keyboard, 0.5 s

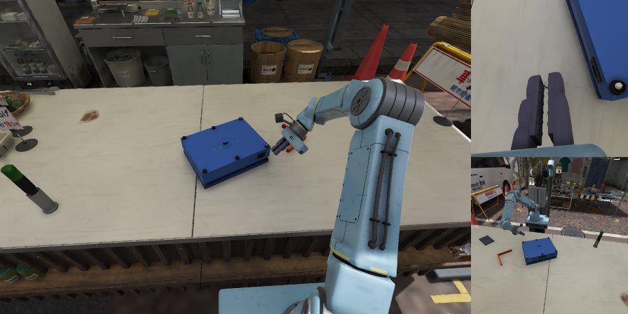R 142 559 578, -70 64 -30, -38 1 92, 6. Base. Camera 693, 0 72 70, 100 0 0

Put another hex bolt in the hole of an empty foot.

> a98 f3 s14 k7 q10 j12 x6
